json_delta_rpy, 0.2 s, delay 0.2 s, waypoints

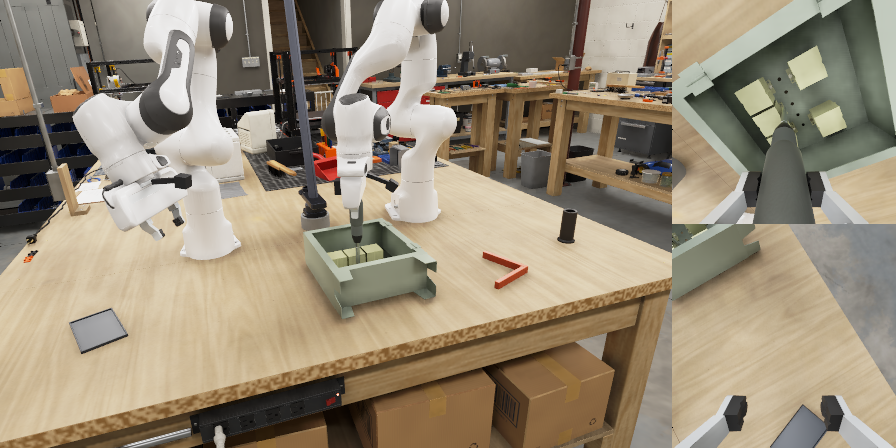R 479 -428 250, 22 37 -90, 86 -50 0, 62. L 383 20 185, 0 -1 -100, 90 -44 0, 37. Camera 1413 -333 582, -89 26 -37, 30 95 -5

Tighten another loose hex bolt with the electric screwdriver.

{"right": {"position": {"x": 0.1, "y": 0.0, "z": -0.3}, "rotation": {"roll": 0.1, "pitch": 0.2, "yaw": -0.2}}, "left": {"position": {"x": -1.6, "y": 1.8, "z": -2.0}, "rotation": {"roll": -0.1, "pitch": -0.1, "yaw": 0.1}, "grip": 0.34}}
